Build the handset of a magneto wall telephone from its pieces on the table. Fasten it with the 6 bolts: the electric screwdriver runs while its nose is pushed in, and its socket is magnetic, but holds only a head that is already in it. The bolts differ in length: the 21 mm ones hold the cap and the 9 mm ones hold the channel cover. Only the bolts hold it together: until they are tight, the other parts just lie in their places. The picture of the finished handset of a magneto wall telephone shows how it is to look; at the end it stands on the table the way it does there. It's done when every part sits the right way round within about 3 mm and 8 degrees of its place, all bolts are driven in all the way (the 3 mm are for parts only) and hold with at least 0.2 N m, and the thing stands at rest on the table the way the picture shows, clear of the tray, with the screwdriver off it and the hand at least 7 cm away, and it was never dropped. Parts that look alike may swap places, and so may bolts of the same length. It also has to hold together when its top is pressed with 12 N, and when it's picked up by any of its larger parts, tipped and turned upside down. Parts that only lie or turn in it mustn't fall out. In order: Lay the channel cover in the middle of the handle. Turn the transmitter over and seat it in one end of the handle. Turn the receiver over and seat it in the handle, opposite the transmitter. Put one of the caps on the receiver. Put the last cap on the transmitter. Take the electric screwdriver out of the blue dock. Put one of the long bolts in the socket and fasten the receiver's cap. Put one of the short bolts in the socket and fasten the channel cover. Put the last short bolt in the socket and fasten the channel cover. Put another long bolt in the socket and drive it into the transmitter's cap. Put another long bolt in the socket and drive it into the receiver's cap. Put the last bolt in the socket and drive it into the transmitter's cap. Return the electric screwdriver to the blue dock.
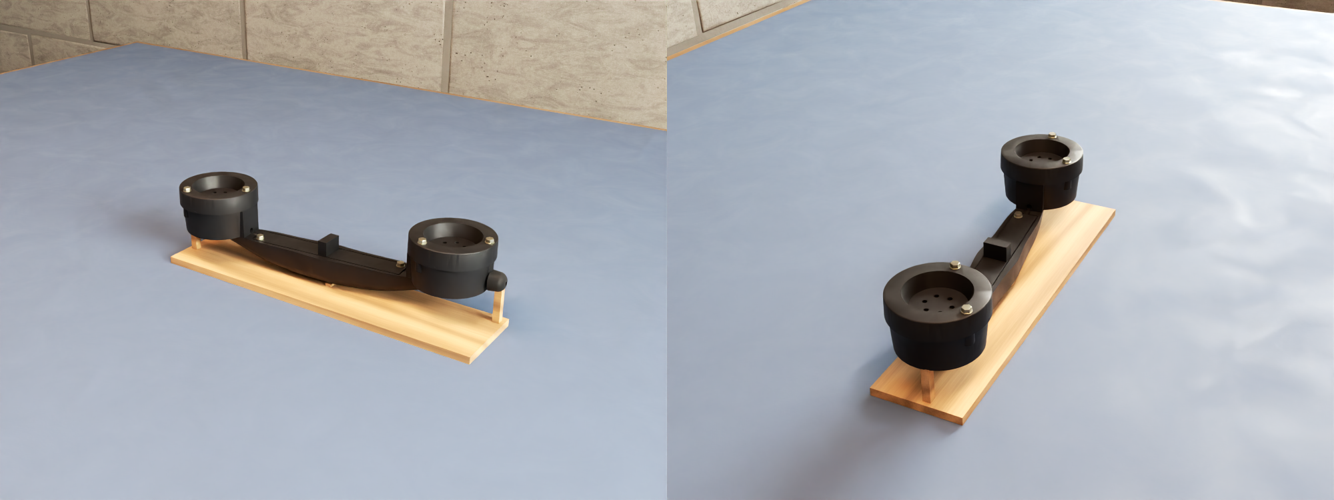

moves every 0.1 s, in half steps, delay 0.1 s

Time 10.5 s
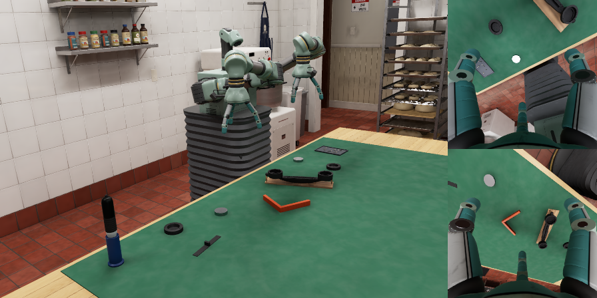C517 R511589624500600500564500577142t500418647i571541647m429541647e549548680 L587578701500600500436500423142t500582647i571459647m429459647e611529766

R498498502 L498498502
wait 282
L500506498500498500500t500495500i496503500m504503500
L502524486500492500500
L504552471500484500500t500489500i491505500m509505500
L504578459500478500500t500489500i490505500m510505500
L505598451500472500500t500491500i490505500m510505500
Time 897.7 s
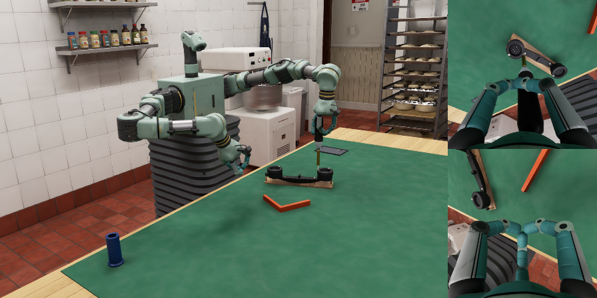C517 R513630609541585534421551467006t500489632i509505632m490506632e418576586 L597607643495600505429500430030t500491637i494483642m459503643e567548703

hold
L499500506
L499498504
L499500504
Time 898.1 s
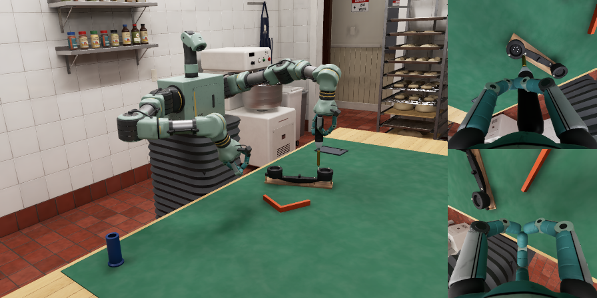C517 R513630609541585534421551467006t500489632i509505632m490506632e418576586 L598608643495600505429500430030t500491637i494483642m459503643e567548703

L497502505
L497506507
L497496507
hold
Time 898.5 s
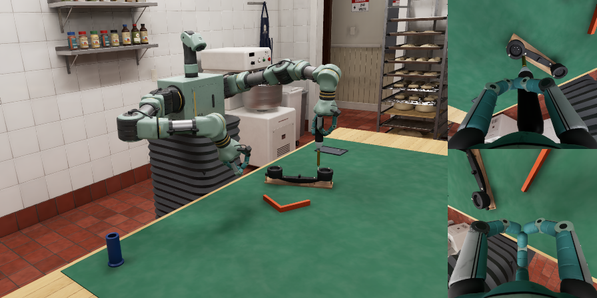C517 R513630609541585533421551466006t500489632i509505632m490506632e418576586 L598608643495600505429500430030t500491637i494483642m459503643e567549702

hold
hold
hold
hold
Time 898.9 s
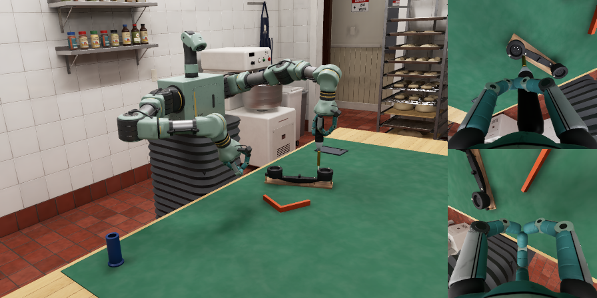C517 R513630609540585534421551467006t500489632i509505632m490506632e418576586 L598608643495600505429500430030t500491637i494483642m459503643e567549702

hold
hold
hold
hold
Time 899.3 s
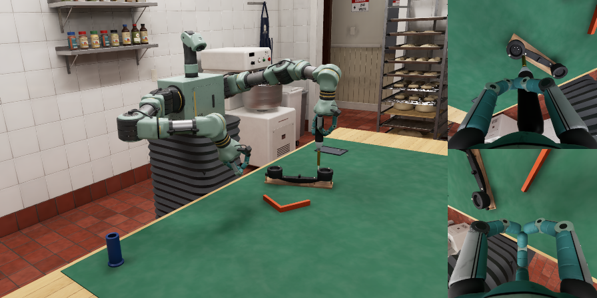C517 R513630609541585533421551467006t500489632i509505632m490506632e418576586 L598608643495600505429500430030t500491637i494483642m459503643e567549702

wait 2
L497498507
L497500505
hold
L497504505
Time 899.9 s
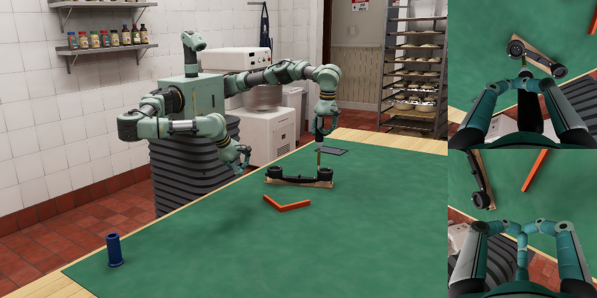C517 R513630609541585533421551466006t500489632i509505632m490506632e418576586 L598608643495600505429500430030t500491637i494483642m459503643e567549702

L497504507
L497506505
L497506505
L497508505
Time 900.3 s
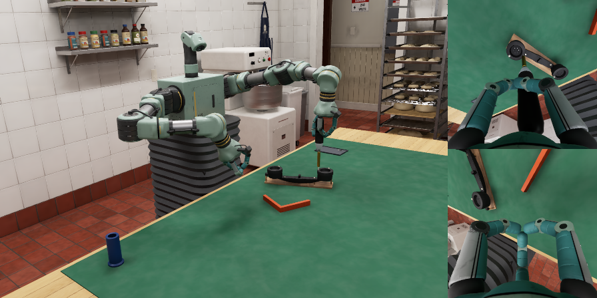C517 R513630609541585534421551467006t500489632i509505632m490506632e418576586 L598609642495600505429500430030t500491637i494483642m459503643e567549702

L495508507
L497508507
L497506508
hold
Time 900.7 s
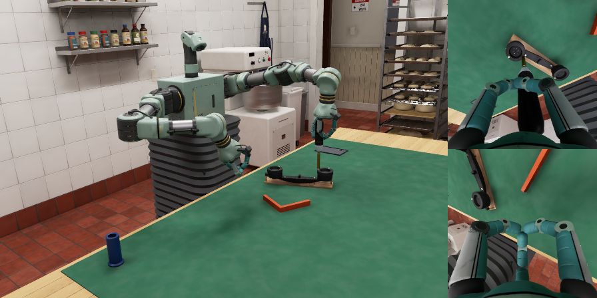C517 R513630609541585534421551466006t500489632i509505632m490506632e418576586 L598611642495600505429500430030t500491637i494483642m459503643e568550702

L497496507
hold
hold
hold
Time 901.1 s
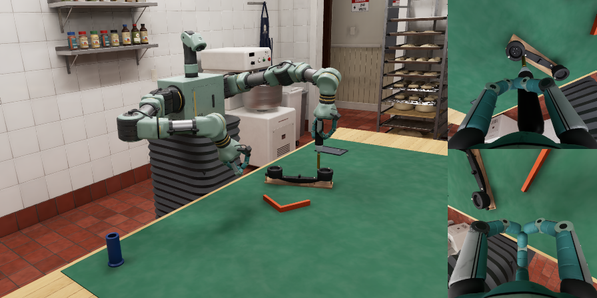C517 R513630609541585533421551467006t500489632i509505632m490506632e418576586 L598611642495600505429500430030t500491637i494483642m459503643e568550703

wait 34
L497500507
L497506507
L497512507
hold
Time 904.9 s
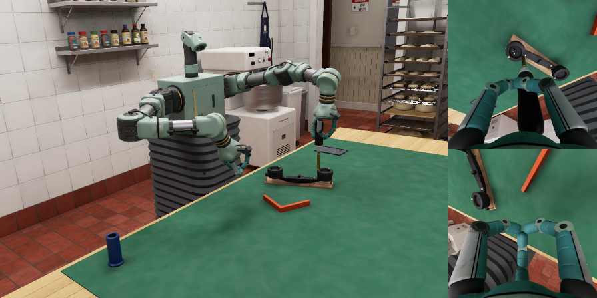C517 R513630609541585533421551466006t500489632i509505632m490506632e418576586 L598611643495600505429500430030t500491637i494483642m459503643e568550703

L499510504
L499508504
hold
L499508504
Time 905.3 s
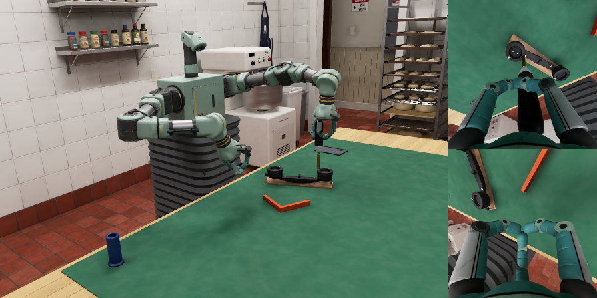C517 R513630609541585533421551466006t500489632i509505632m490506632e419576586 L598612643495600505429500430030t500491636i494482642m459503643e568551703

hold
L499508504
hold
L499508504
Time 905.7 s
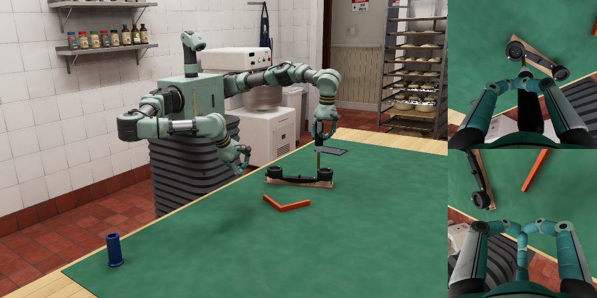C517 R513630609541585533421551466006t500489632i509505632m490506632e419576586 L598612642495600505429500430030t500491636i494482642m459503643e568551702

hold
L497508505
hold
L499508504
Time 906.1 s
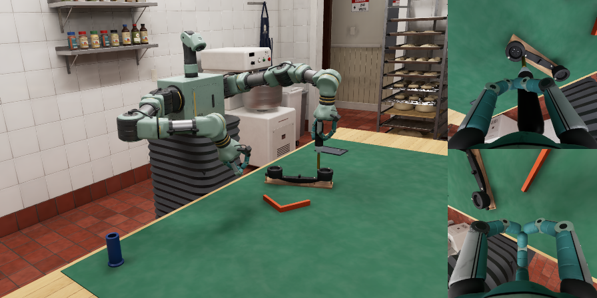C517 R513630609541585533421551466006t500489632i509505632m490506632e419576586 L598612642495600506429500430030t500491636i494482642m459503643e568551702

L499508504
hold
hold
hold
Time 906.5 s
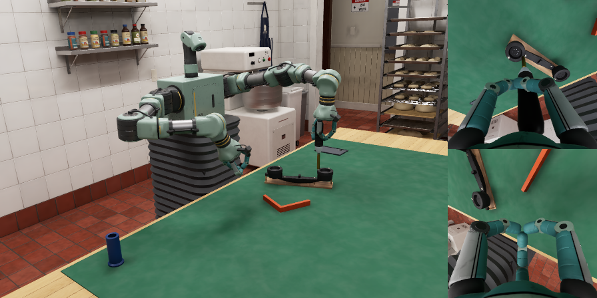C517 R513630609541585533421551466006t500489632i509505632m490506632e419576586 L598613642495600505429500430030t500491636i494482642m459503643e568551702

L499508506
hold
hold
L499508504
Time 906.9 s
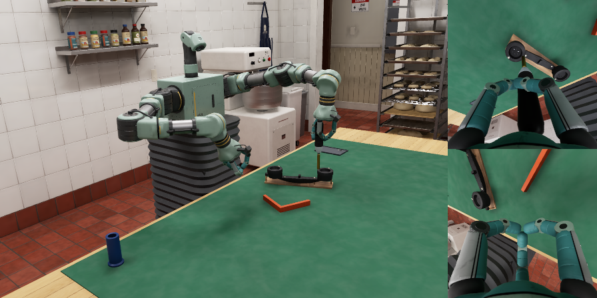C517 R513630609541585533421551466006t500489632i509505632m490506632e419576586 L598613643495600505429500430030t500491636i494482642m459503643e568551703

hold
L499510504
hold
hold
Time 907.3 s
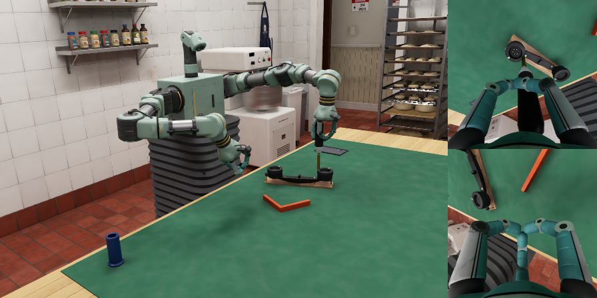C517 R513630609541585533421551466006t500489632i509505632m490506632e419576586 L598613642495600505429500430030t500491636i494482642m459503643e568552702

hold
hold
hold
hold
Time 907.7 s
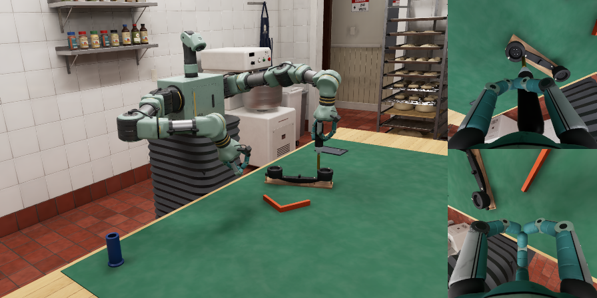C517 R513630609541585533421551466006t500489632i509505632m490506632e419576586 L598613643495600505429500430030t500491636i494482642m459503643e568552702

hold
L497508505
hold
L499510504
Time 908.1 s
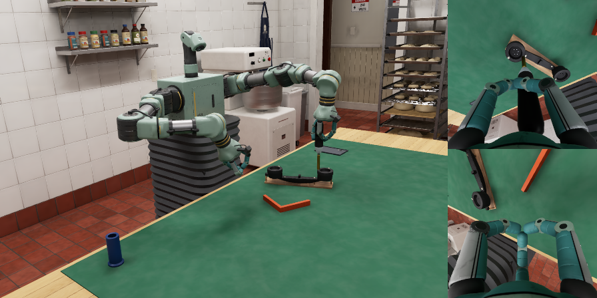C517 R513630609541585533421551466006t500489632i509505632m490506632e419576586 L598613642495600505429500430030t500491636i494482642m459503643e568552702

hold
L499508504
hold
hold
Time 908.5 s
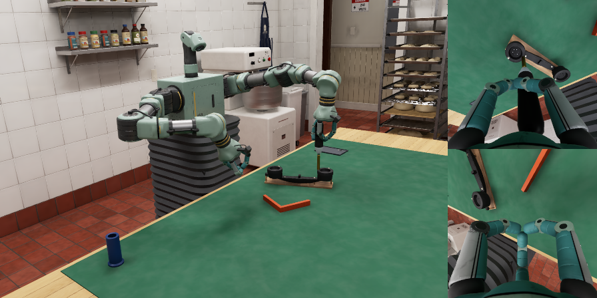C517 R513630609541585533421551466006t500489632i509505632m490506632e419576586 L598613642495600505429500430030t500491636i494482642m459503643e568552702

L499508506
hold
L499510506
hold
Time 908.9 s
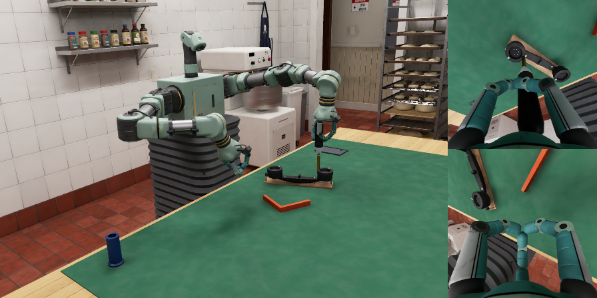C517 R513630609541585533421551466006t500489632i509505632m490506632e419576586 L598613643495600505429500430030t500491636i494482642m459503643e568552703

L497508505
hold
L499508504
hold
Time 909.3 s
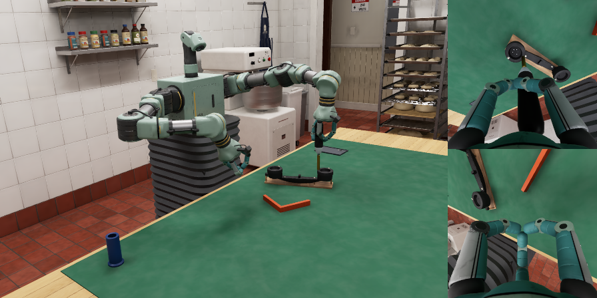C517 R513630609541585533421551466006t500489632i509505632m490506632e419576586 L598614642495600505429500430030t500491636i494482642m459503643e568552703

hold
hold
hold
L497510505
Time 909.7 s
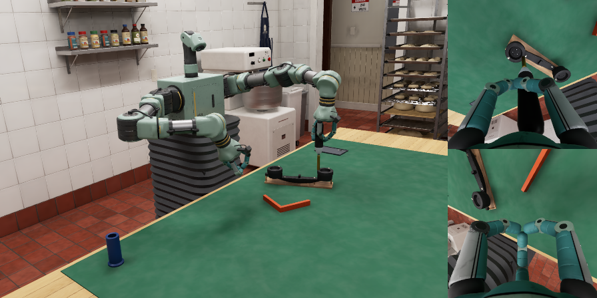C517 R513630609541585533421551466006t500489632i509505632m490506632e419576586 L598614642495600505429500430030t500491636i494482642m459503643e568552702

hold
hold
hold
hold
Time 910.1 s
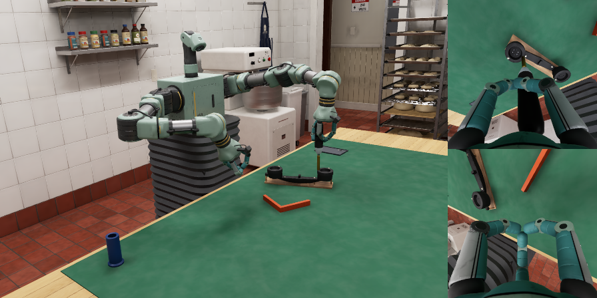C517 R513630609541585533421551466006t500489632i509505632m490506632e419576586 L597614642495600505429500430030t500491636i494482642m459503643e568552703

hold
Lt500494495
L501506504
hold
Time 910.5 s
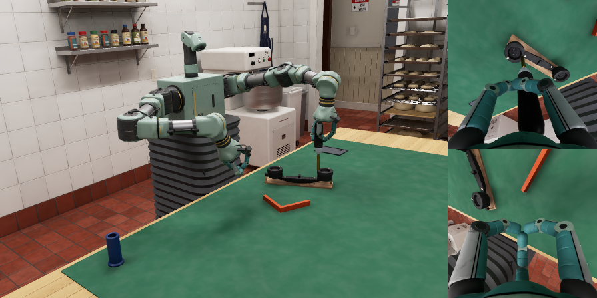C517 R513630609541585533421551467006t500489632i509505632m490506632e419576586 L597614642494600505429500429033t500489635i492480641m459503643e568552702

hold
hold
hold
hold
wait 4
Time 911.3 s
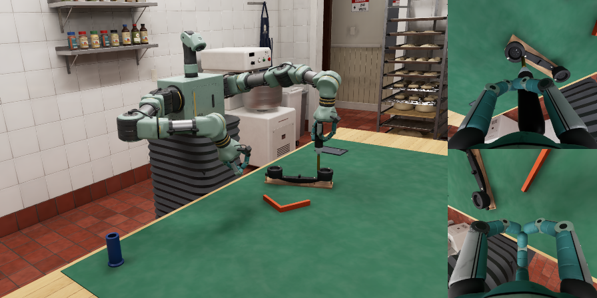C517 R513630609541585533421551466006t500489632i509505632m490506632e419576586 L597614642494600505429500430032t500489636i493481641m459503643e568552702

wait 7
L499506504
L499500504
L497494505497500496500
L489494506497500490500
L479496509493500483500e524478541
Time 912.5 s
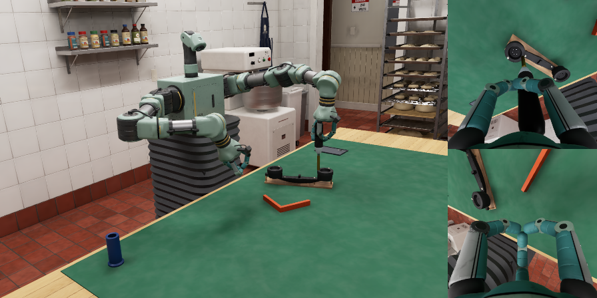C517 R513630609541585534421551466006t500489632i509505632m490506632e419576586 L597613642494600506429500430032t500489636i493481642m459503643e568552703

L467498513492502475500
L462500516490502471500t500493494
L458500516489502469500
L458502516489500469500
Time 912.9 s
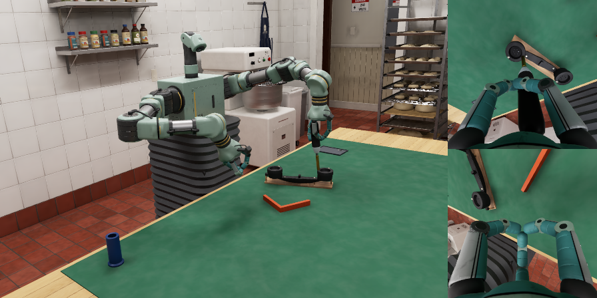C517 R513630609541585533421551466006t500489632i509505632m490506632e418576586 L594613644506600502429506430032t500490636i493482642m459503643e572546711

L464504513490500473500
L471502510491500479500
L485498508
L495492505
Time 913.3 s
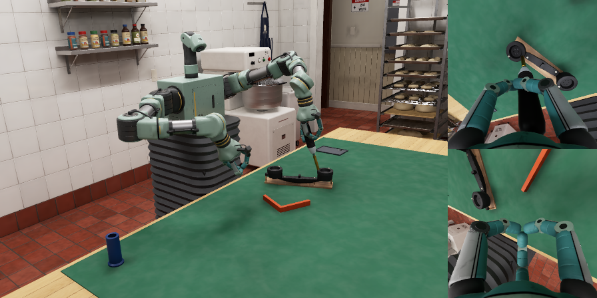C517 R513630609541585533421551467006t500489632i509505632m490506632e418576586 L588613645522597497431513429032t500490636i493482642m459503643e574541717

L501484504
L500474502
L498460502
L496448503
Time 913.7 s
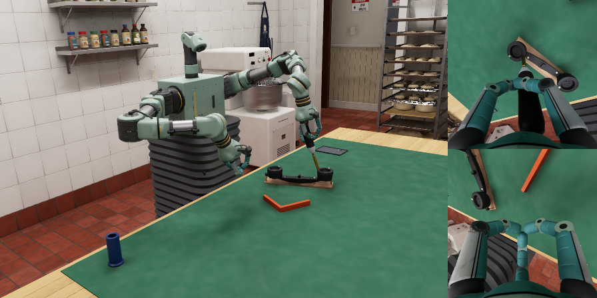C517 R513630609540585534421551467006t500489632i509505632m490506632e419576586 L588612646524597496431514429031t500490636i493482642m459503643e574540718

L497448505
L497454505
L497470505502500500500
hold
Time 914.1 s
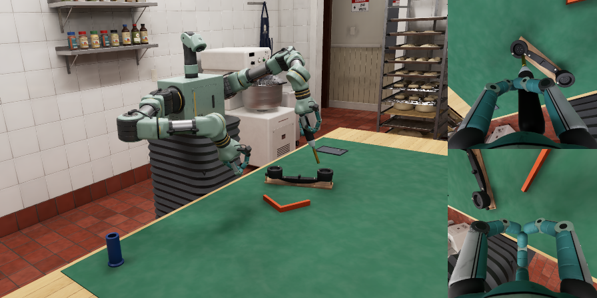C517 R513630609541585533421551467006t500489632i509505632m490506632e418576586 L587605646524597495431514429031t500490636i493482642m458503643e572536718

hold
hold
hold
hold
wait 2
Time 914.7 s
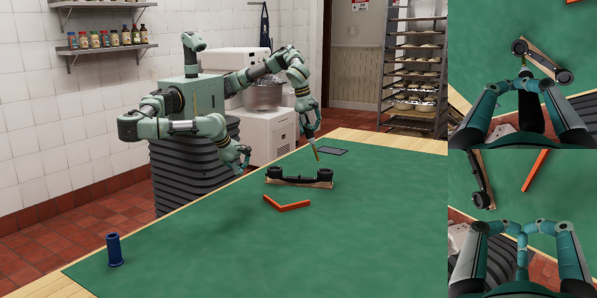C517 R513630609541585534421551467006t500489632i509505632m490506632e418576586 L587603646524597496431515429031t500490636i493482642m458503643e572535718

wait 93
Rt500497500i503502500m498501500
Rm497501500 L501494522498498502500
L503492546499494504500
L505490580497488508500
R501496506 L507488604498482512500
R512498516497504507500 L506486626498478514500
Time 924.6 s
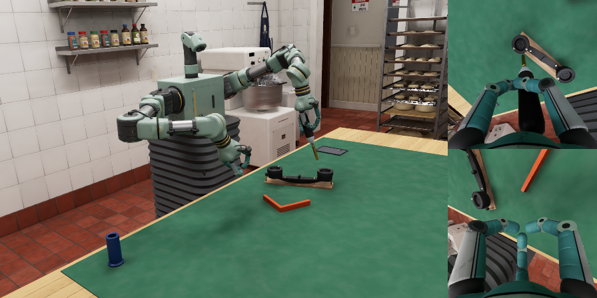C517 R513630609541585534421551467012t500486632i512507632m488507632e418576586 L587603651523597496433513427031t500490636i493482642m458503643e574534724

R529500532494508513500 L504486639498474516500
R550504553489512522500 L503482647498474516500
R569506569486518528500 L504480651500472516500
R580508581485522535500 L503476649500474516500
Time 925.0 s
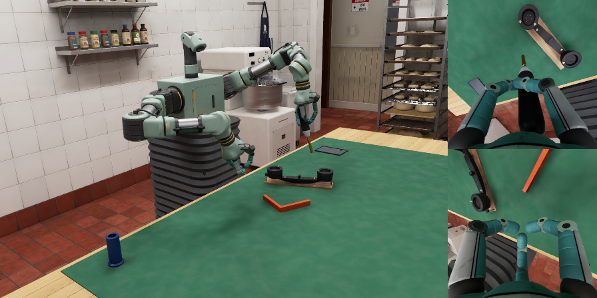C517 R517630613536588530417545468012t500486632i512507632m488507632e425575586 L588601673515599497442506418031t500490636i493482642m459503643e580533745

R586508589481524537500 L503476645503474518500
R588510592479526537500 L502480629502476516500
R590510594479526535500 L502482613502478514500
R585510587478524531500 L503486591502482512500
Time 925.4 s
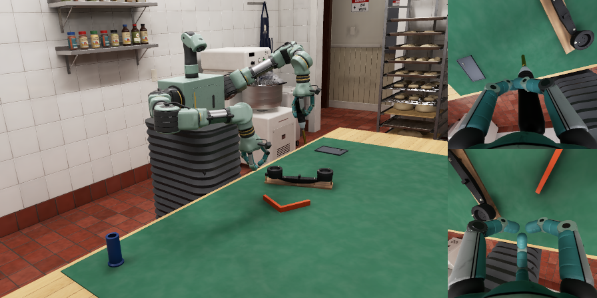C517 R530632626520596517406524476012t500486632i512507632m488507632e454570589 L589598697506600498455501411031t500490636i493482642m459503643e582533768

R576508580480522527500 L502490572501486510500
R562506566483518521500 L500492544
R548504552486516516500 L497494523
R527500532491510509500 L497494507502498500500
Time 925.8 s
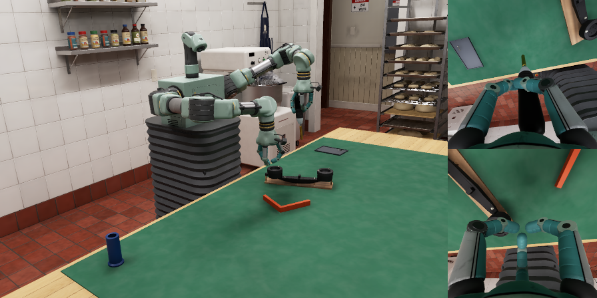C517 R544634640504600504401505488012t500486632i512507632m488507632e481566602 L590597710500600499463499407031t500490636i493482642m459503643e580536781

hold
R501498504
R498498500500500500500 L496494499
hold
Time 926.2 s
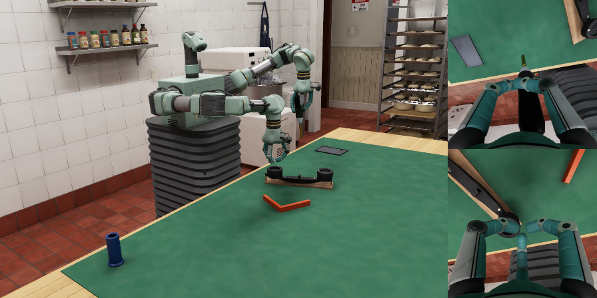C517 R547635644500600500400500492012t500486632i512507632m488507632e488565607 L590597711500600500464500407031t500490636i493482642m459503643e580536781

hold
hold
hold
hold
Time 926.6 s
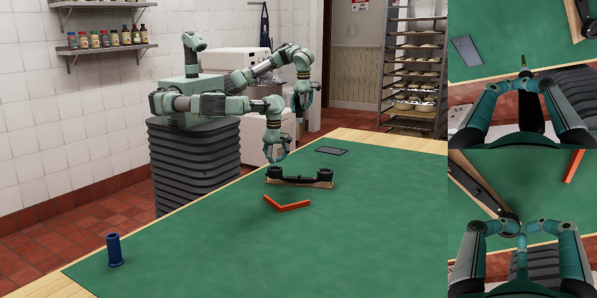C517 R548635644500600500400500492012t500486632i512507632m488507632e488565607 L590597711500600500464500407031t500490636i493482642m459503643e580536781

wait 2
B500504500
B500510500
B500518500
B500525501
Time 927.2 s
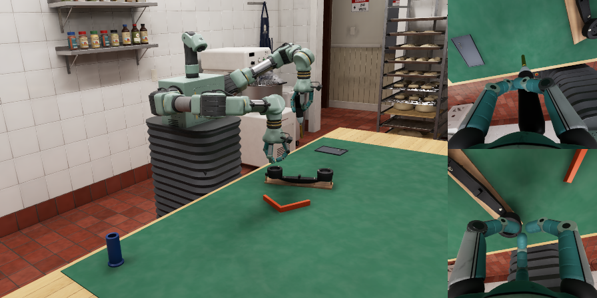C517 R549635645500600501400500492012t500486632i512507632m488507632e489565609 L591596712501600500464500407031t500490636i493482642m459503643e581536782

B500531501
B500537501
B500543501
B500549501
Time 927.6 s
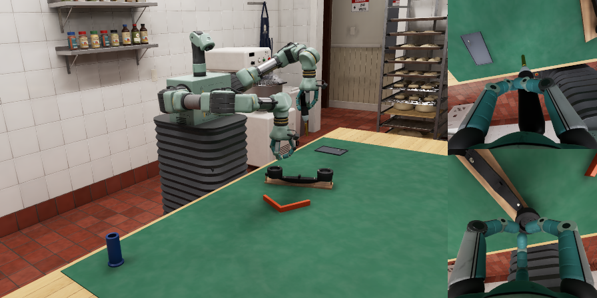C517 R558635656500600501400500492012t500486632i512507632m488507632e497565618 L600597723500600500464500407031t500490636i493482642m459503643e589536792

B500553501
B499558501
B499562501
B500566501
